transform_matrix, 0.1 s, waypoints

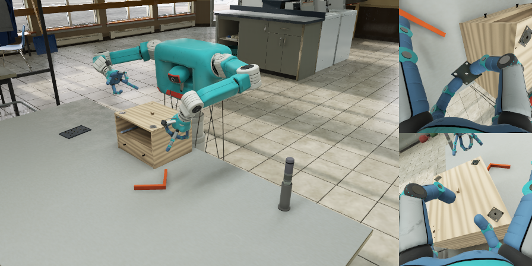R 453 -22 1072, 2 94 -35, 38 -33 -86, 40, tips 0 -26 111, 96 0 108, 0 27 111, -96 0 108. L 489 377 952, 0 -53 -85, 54 -71 45, 19, tips 0 17 111, 87 0 116, 0 -15 111, -86 0 117. Base. Camera 1349 1373 1588, -64 -63 -43, -70 71 0
right matrix: 0.924 0.382 0.015 0.453 0.121 -0.330 0.936 -0.022 0.363 -0.863 -0.351 1.072; gripper: 0.040; thumb: 0.000 -0.026 0.111; index: 0.096 0.000 0.108; middle: 0.000 0.027 0.111; ring: -0.096 0.000 0.108
left matrix: 0.839 0.545 0.001 0.489 0.462 -0.711 -0.531 0.377 -0.289 0.446 -0.847 0.952; gripper: 0.019; thumb: 0.000 0.017 0.111; index: 0.087 0.000 0.116; middle: 0.000 -0.015 0.111; ring: -0.086 0.000 0.117
base: 0.000 0.000 0.000

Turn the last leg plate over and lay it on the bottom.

right matrix: 0.736 0.677 0.004 0.445 0.020 -0.028 0.999 0.001 0.677 -0.735 -0.034 1.092; ring: -0.097 0.000 0.108
left matrix: 0.815 0.580 -0.003 0.479 0.419 -0.593 -0.688 0.315 -0.401 0.559 -0.726 0.988; gripper: 0.004; thumb: 0.000 0.014 0.110; middle: 0.000 -0.011 0.109; ring: -0.086 0.000 0.116
base: 0.001 0.000 0.000
